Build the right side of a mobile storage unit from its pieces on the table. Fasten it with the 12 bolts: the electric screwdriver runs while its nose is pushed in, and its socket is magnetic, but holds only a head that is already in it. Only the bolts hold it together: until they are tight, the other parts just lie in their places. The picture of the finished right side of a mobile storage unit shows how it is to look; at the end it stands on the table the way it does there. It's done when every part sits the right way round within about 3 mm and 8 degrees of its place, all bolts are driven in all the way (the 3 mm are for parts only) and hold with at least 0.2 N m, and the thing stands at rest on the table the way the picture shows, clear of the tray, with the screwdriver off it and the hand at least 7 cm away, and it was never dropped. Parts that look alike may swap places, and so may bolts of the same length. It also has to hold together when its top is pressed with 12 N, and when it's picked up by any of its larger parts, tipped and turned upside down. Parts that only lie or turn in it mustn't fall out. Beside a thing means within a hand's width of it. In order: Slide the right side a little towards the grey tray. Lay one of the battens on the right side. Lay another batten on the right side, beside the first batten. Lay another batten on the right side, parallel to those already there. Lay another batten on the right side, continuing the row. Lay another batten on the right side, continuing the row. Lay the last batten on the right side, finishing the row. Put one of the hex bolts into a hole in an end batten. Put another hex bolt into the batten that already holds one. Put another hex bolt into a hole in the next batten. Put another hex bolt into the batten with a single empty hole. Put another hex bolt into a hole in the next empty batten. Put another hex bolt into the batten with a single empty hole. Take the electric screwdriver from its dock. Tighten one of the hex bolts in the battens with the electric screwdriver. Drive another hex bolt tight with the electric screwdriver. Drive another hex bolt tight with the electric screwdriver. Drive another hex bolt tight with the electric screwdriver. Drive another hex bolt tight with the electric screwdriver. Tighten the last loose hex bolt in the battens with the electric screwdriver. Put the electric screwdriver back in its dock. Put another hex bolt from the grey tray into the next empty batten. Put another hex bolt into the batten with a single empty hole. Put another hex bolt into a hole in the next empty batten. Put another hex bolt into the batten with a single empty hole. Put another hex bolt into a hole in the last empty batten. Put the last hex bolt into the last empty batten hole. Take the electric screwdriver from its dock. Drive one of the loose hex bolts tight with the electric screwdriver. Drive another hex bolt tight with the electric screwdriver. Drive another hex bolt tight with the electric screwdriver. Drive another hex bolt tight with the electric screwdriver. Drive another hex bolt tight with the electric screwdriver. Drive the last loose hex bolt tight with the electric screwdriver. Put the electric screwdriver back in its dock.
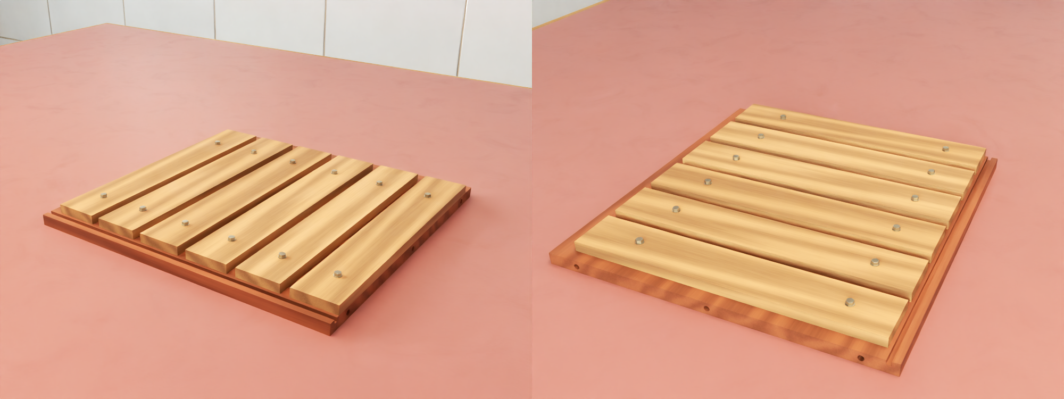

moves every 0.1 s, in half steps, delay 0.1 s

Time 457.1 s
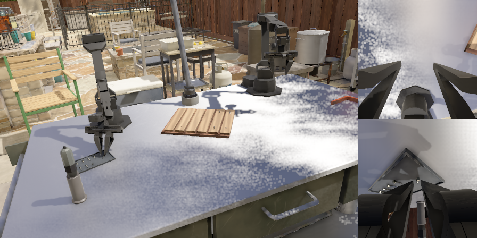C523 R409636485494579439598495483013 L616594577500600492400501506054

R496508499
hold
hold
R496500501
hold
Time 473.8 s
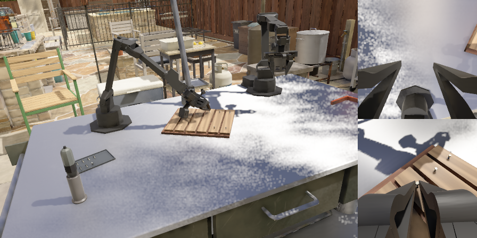C523 R528630568564568535547501412006 L616594577500600492400501506054

R497486497
R497492497499500497500
R501490498
R505488498499500496500
R510486497
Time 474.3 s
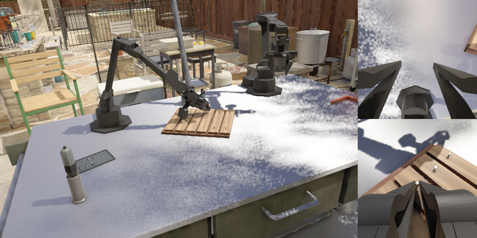C523 R528630568564569535546501411006 L616594577500600492400501506054

R511484498
R511486498499500496500
hold
hold
R513484498
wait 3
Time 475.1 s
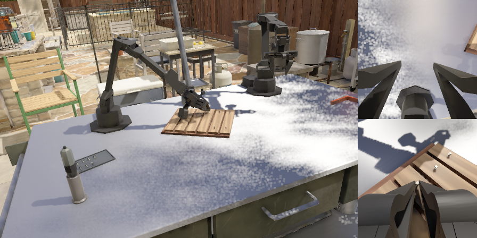C523 R528630568564569535547501412006 L616594577500600492400501506054

R515482499
hold
hold
R513482500
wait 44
R511482500500498494515
R511482500500498494507
R511482500
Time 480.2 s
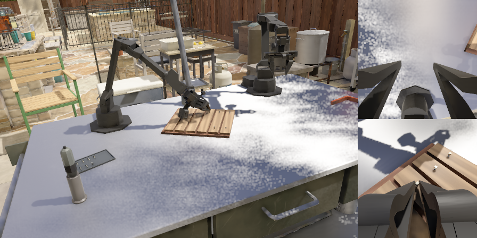C523 R528631568564569535547501412011 L616594577500600492400501506054

R511482498499500496500
hold
R510476497
R506468494
R500454489502504494500
